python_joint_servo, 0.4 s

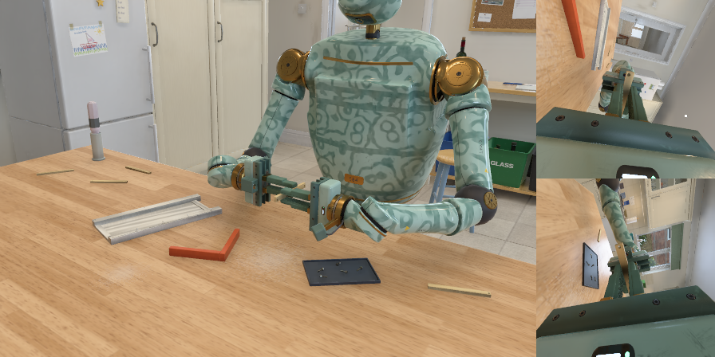R joints 28 16 -20 98 128 -81 41, 470 -12 900, 0 100 0, 0 0 100, 11. L joints 41 22 -34 86 138 -71 -149, 512 5 901, -1 -100 0, 0 0 100, 11. Torso joints 247. Base. Camera 1325 535 1286, -77 -55 -33, -58 81 1
right.servo_j([0.486, 0.278, -0.345, 1.706, 2.226, -1.417, 0.721])
right.gripper.move(0.011)
left.servo_j([0.713, 0.390, -0.601, 1.507, 2.407, -1.246, -2.608])
left.gripper.move(0.011)
torso.move(0.247)
base.move(0.000, 0.000, 0.000)

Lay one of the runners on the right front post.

right.servo_j([0.492, 0.283, -0.350, 1.709, 2.217, -1.414, 0.733])
right.gripper.move(0.000)
left.servo_j([0.712, 0.398, -0.594, 1.507, 2.417, -1.256, -2.606])
left.gripper.move(0.024)
